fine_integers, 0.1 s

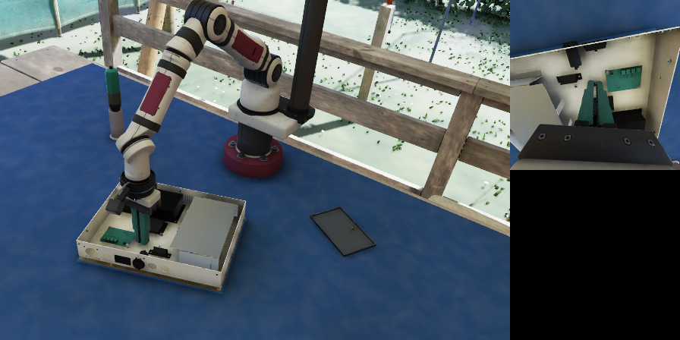R 448 -3 31, 0 0 -100, 11 -99 0, 5. Camera 969 546 768, -71 -39 -58, -54 84 9
44764,-303,3062,31354,1782,-71,472

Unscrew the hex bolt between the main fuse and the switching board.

44767,-304,3063,31343,1812,-87,442
